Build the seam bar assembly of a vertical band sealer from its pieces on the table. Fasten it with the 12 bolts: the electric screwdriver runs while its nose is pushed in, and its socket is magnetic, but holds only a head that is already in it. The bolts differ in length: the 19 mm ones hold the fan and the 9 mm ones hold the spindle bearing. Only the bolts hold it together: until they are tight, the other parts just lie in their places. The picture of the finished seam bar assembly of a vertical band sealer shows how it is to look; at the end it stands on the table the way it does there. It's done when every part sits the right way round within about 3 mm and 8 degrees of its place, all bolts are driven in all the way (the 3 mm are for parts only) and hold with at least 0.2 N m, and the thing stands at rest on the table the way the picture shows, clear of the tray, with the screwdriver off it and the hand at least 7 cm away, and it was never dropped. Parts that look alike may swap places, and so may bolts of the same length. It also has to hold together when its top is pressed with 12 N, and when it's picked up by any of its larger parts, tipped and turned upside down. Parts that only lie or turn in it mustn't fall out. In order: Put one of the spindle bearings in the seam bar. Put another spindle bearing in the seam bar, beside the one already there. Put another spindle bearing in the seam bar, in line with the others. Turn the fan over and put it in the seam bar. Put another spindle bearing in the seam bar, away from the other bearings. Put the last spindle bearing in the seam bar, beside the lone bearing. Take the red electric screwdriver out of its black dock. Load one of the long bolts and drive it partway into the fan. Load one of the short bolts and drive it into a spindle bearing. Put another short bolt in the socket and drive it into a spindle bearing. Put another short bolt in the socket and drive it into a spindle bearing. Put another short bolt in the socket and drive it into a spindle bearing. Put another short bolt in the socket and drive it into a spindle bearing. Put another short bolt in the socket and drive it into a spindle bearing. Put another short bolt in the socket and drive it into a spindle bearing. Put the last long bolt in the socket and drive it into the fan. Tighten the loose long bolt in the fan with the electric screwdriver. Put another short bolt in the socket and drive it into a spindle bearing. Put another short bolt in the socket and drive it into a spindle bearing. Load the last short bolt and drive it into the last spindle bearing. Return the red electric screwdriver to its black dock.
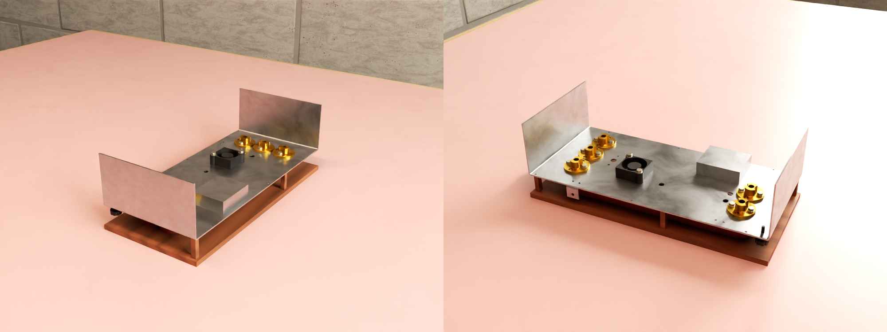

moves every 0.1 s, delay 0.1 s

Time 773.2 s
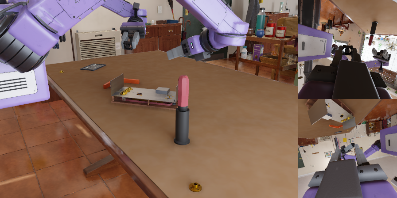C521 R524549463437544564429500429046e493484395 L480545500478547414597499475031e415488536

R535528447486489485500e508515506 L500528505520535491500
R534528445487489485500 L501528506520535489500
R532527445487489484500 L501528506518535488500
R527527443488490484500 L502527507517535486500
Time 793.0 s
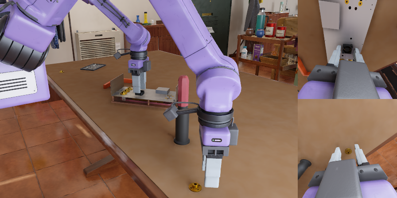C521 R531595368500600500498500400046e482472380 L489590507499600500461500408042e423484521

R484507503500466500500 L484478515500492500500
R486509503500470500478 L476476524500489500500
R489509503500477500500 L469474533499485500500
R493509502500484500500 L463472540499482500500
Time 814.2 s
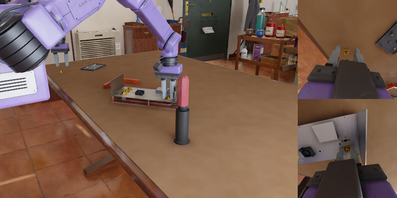C521 R518594492500600500595500468019e476491437 L369594637501600499600499498046e363500563

R500499499
R500498499
R500497499
hold
hold
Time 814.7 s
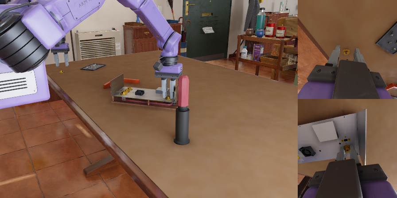C521 R518593492500600500595500468019e476490437 L369594637501600499600499498046e363500563

hold
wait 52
R500499500 L500500499500503500500
R500497500 L500500498500506500500
R500493500 L500501497500512500500
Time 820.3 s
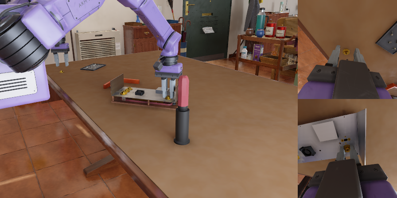C521 R518593492500600500595500468019e476490437 L369594637501600499600499496046e363500563

R500489500 L499501496500518500500
R500483500500502500500 L499502495500526500500
R499476500500503500500 L499502494500531500500
R500466500500506500500 L500503493500535500500
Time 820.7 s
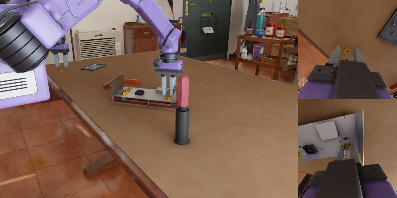C521 R518588492500600500594500467019e475488436 L368595636501600499596499471046e360499563

R501457500500509500500 L500503493500537500500
R505452496500513500500 L500503493500539500500
R510452491500515500500 L500503493500539500478
R519460481500517500500 L500503492500538500500
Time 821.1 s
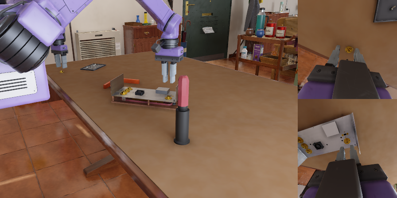C521 R519574491500600500590500455019e472481433 L368596633500600499575499434044e356499562

R528471471500517500500 L500503493500537500500
R533484459500517501500 L500504493500533500500
R533492450500517501500 L500505494500529500500
R529493443499518500500 L501506495500522500500
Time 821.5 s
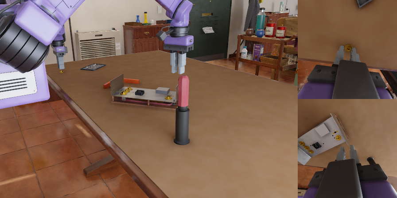C521 R529566480500600500579501439019e474477426 L368597632500600499544499410024e353499561

R523490440499518500500 L500507496500515500500
R515484439499518500500 L500507497500509500500
R508478439500517500500 L500506499
R502473439500517500500
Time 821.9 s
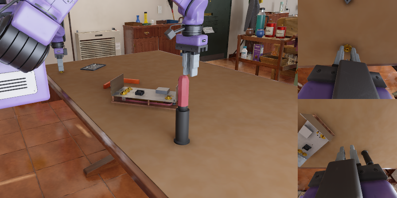C521 R535562460500600500565500424019e473470416 L368599631500600499531499405024e352500561

R497470440500517500500
R491470440499517500500
R486471439499518501500
R484473443499516501500
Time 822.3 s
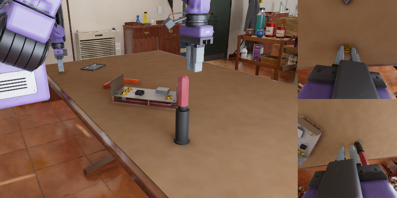C521 R533552441500600500549500413019e466461405 L368600631500600499530499405024e352500562

R485476449500515501500
R488482460500511500500
R491487471499508500500
R495492483499505500500 L500500500
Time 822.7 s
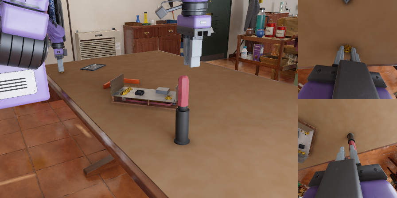C521 R529546426500600501536501407019e458456397 L368599631500600499530499405024e352500562

R497496492
R499499497
hold
hold
hold
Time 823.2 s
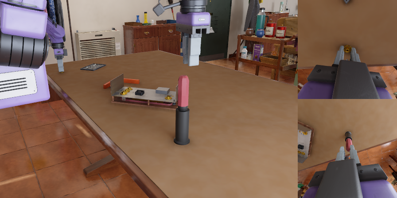C521 R528545424500600500534500406019e456456397 L368600631500600499530499405024e352500562

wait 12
L500501500
L500503499
L500504499
L500505500
L500504500
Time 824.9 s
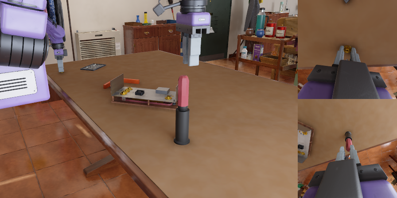C521 R528545424500600500534500406019e456456397 L368600631500600499530499405024e352501562

L499503500
L499503500
L500500500
hold
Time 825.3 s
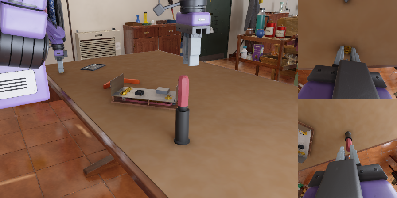C521 R528545424500600500534500406019e456456397 L368601631500600499530499405024e352501562

hold
hold
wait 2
L499500500500500500476
hold
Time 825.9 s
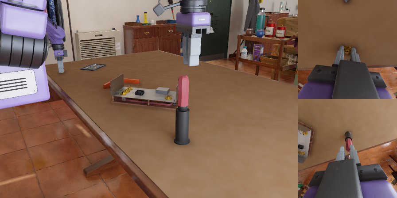C521 R528545424500600500534500406019e456456397 L368601631500600499530499405024e352501562

hold
L500500500
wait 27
L500498500
L500496500
L500492500
